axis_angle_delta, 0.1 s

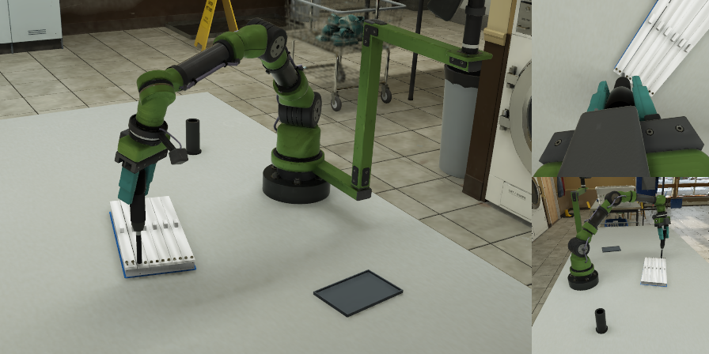R 501 205 941, 14 -24 -96, -87 -50 0, 36. Camera 950 1445 1538, -47 -79 -40, -87 50 3

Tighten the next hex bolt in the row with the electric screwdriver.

position: 0.0 0.0 -0.5; rotation: -0.96 0.17 -0.24 0.3; gripper: 0.0
